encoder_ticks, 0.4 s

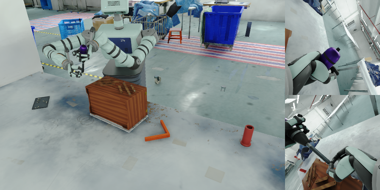R joints 72 66 -53 100 102 -27 97, 615 -93 275, 1 99 -14, 94 -6 -34, 0, tips 16 34 89, 16 45 90, 6 38 53. L joints 83 0 -11 77 22 -81 163, 704 -89 410, 63 -77 7, -69 -51 52, 0, tips 11 -37 96, 17 -28 98, 5 -37 69. Torso joints 178. Base. Camera 1683 390 750, -86 -13 -49, -13 99 -4
2869,2802,1447,3190,3208,1743,3151,0,16,34,89,16,45,90,6,38,53,2995,2046,1920,2921,2300,1131,3902,0,11,-37,96,17,-28,98,5,-37,69,178,0,0,2048

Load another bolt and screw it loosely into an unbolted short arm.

2867,2800,1447,3188,3210,1743,3146,0,17,44,82,18,36,85,6,38,53,2932,2170,1872,2936,2621,1474,3605,0,26,-51,91,21,-8,82,5,-36,62,179,0,0,2048
